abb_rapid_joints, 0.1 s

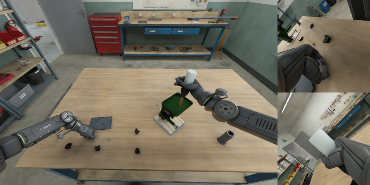R joints 53 76 -70 125 132 19 32, 519 -170 379, 34 94 3, 94 -34 3, 0, tips 15 44 98, 17 47 104, 4 37 100, -11 42 103, -24 61 92. L joints 43 56 -74 73 -66 62 77, 428 306 -4, 0 0 -100, 16 99 0, 0, tips 15 -30 89, 16 -48 90, 5 -36 61, -8 -34 54, -18 -33 49. Torso joints 762. Base. Camera 136 0 677, 72 0 -69, 0 -100 0
T_ROB_R: MoveAbsJ [52.9,75.8,-69.8,125.4,132.1,19.0,31.8], vmax, fine, tool0;
T_ROB_R: g_MoveTo 0.0;
T_ROB_R: Set_thumb [14.8,44.1,97.5];
T_ROB_R: Set_index [17.4,46.5,104.4];
T_ROB_R: Set_middle [4.2,36.9,100.0];
T_ROB_R: Set_ring [-10.6,42.1,103.0];
T_ROB_R: Set_little [-23.9,61.4,91.9];
T_ROB_L: MoveAbsJ [43.2,56.0,-73.9,72.5,-65.7,61.7,77.1], vmax, fine, tool0;
T_ROB_L: g_MoveTo 0.0;
T_ROB_L: Set_thumb [14.7,-29.7,89.2];
T_ROB_L: Set_index [15.6,-48.2,89.7];
T_ROB_L: Set_middle [5.2,-36.2,61.5];
T_ROB_L: Set_ring [-8.0,-33.9,54.2];
T_ROB_L: Set_little [-18.0,-32.9,48.9];
Set_torso [762.5];
Set_base [0.0,0.0,0.0];

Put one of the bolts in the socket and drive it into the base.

T_ROB_R: MoveAbsJ [53.4,75.9,-70.1,125.5,132.9,18.9,31.1], vmax, fine, tool0;
T_ROB_R: Set_thumb [22.3,71.7,74.6];
T_ROB_R: Set_index [16.4,19.2,88.2];
T_ROB_R: Set_middle [4.2,37.0,99.4];
T_ROB_R: Set_ring [-11.2,42.2,103.2];
T_ROB_R: Set_little [-23.7,61.0,91.9];
T_ROB_L: MoveAbsJ [43.0,55.8,-74.0,72.4,-65.8,61.5,77.0], vmax, fine, tool0;
T_ROB_L: Set_thumb [15.2,-35.2,87.7];
T_ROB_L: Set_index [16.1,-44.7,89.2];
T_ROB_L: Set_middle [5.2,-36.2,58.9];
T_ROB_L: Set_ring [-8.0,-34.3,52.7];
T_ROB_L: Set_little [-17.5,-33.0,47.3];
